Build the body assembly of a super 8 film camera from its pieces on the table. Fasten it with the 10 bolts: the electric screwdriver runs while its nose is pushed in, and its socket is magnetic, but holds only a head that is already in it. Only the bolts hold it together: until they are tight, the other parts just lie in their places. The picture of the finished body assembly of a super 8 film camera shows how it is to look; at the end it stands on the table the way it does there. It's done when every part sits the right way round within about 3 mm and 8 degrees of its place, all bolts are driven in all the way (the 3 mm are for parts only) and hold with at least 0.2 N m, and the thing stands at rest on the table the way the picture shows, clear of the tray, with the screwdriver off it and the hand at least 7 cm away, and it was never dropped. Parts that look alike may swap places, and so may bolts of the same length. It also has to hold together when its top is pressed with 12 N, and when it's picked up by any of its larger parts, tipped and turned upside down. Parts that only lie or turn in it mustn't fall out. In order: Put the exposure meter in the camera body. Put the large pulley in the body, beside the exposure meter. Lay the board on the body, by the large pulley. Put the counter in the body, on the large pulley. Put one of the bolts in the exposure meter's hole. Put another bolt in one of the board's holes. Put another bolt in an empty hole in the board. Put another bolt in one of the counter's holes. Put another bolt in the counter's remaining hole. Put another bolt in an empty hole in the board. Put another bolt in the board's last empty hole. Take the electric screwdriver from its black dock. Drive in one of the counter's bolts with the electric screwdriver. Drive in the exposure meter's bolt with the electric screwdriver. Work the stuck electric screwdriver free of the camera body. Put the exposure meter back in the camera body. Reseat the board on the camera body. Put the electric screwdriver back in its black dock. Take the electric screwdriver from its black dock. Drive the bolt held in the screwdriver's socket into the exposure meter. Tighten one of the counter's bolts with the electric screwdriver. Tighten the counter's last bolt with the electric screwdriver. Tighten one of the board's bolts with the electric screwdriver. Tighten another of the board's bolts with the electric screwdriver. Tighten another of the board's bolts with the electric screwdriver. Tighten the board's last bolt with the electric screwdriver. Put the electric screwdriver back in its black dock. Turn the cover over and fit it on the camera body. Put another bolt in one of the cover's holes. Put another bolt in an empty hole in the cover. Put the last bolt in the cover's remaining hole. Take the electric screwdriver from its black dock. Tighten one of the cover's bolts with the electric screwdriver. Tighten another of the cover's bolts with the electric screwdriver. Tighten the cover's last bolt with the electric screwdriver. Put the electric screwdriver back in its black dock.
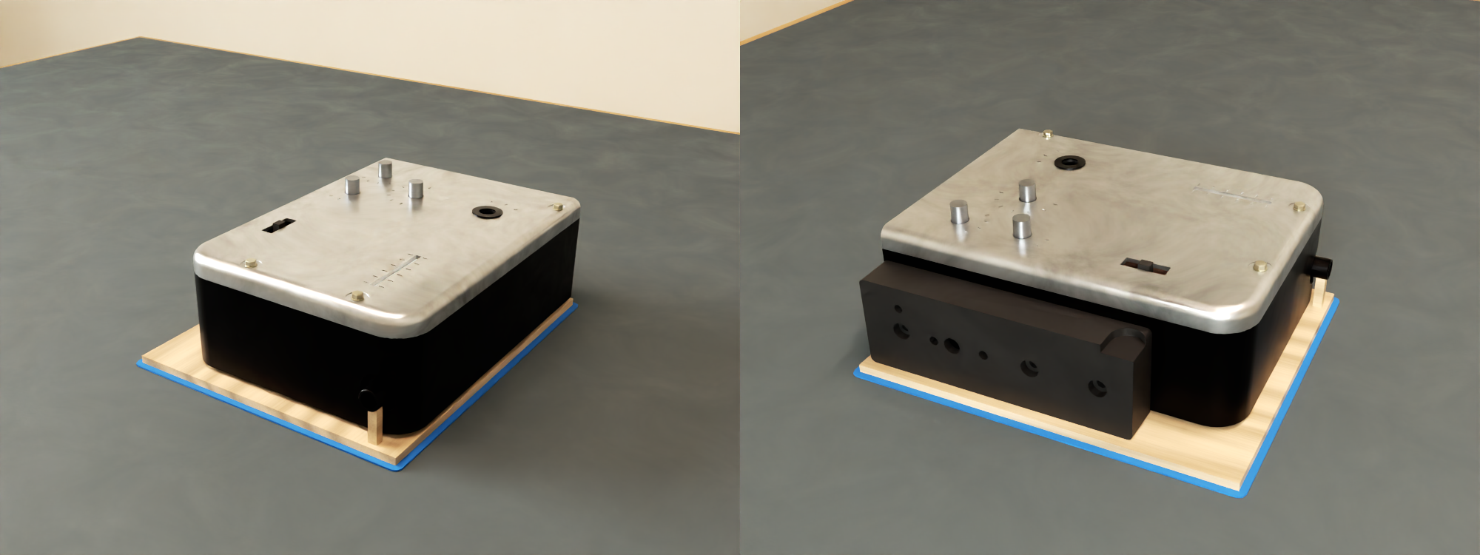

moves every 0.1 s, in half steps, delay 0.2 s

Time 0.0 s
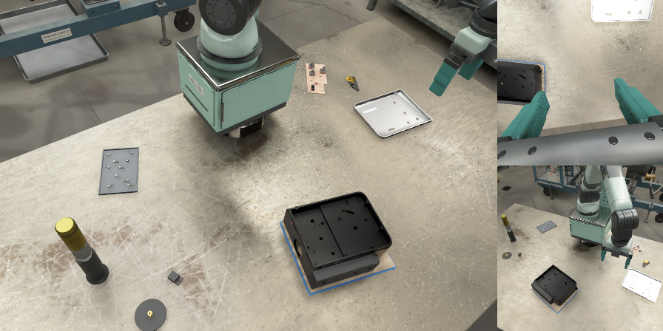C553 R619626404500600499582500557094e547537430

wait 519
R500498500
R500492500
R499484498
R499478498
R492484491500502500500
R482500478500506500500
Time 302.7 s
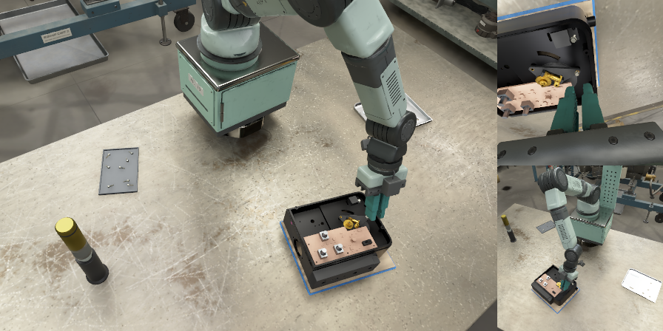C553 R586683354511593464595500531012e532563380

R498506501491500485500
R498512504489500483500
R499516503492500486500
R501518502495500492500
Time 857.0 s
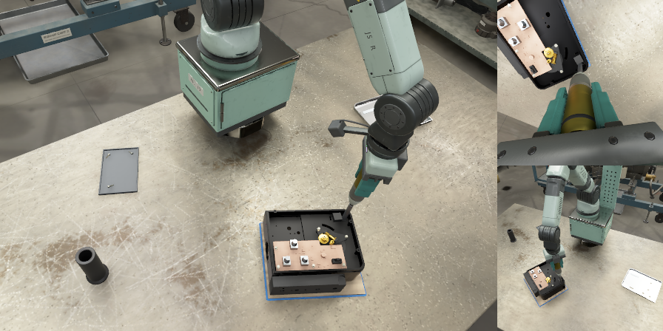C553 R570656356503600503518496598033e527542397

hold
hold
hold
hold
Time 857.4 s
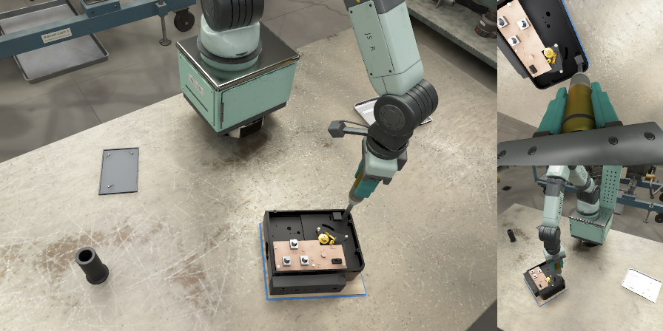C553 R570656356503600503518497598033e527543397

hold
hold
hold
hold
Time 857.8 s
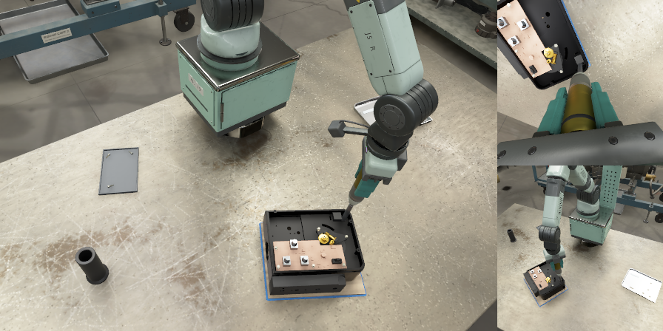C553 R570656356503600503518497598033e527542397

R500506500499500498500
hold
hold
hold
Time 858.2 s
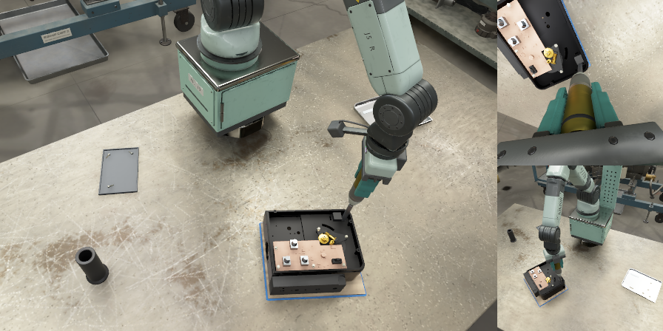C553 R570656356504600503518497598033e527542397

hold
hold
hold
hold
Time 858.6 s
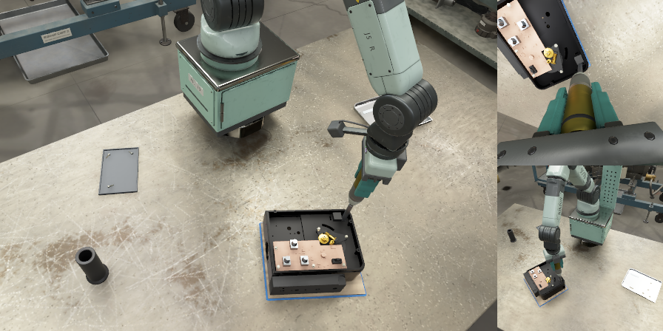C553 R570656356504600503518497598033e527542397

hold
hold
hold
hold
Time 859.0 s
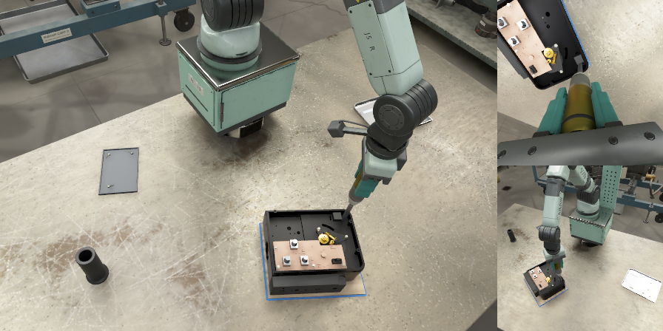C553 R570656356504600503518497598033e527542397

hold
R501504502
R501502502
R501500502
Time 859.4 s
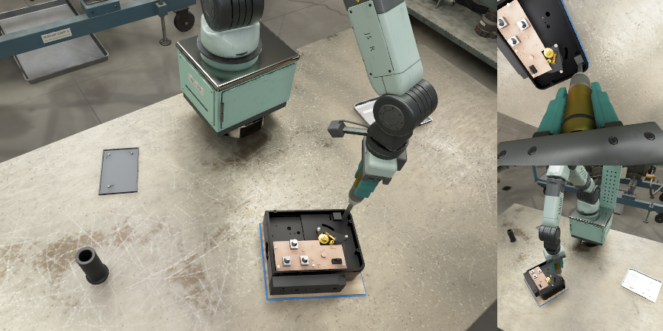C553 R570656356504600503518497598033e527542397

R501500502
R501498502
hold
R502498499
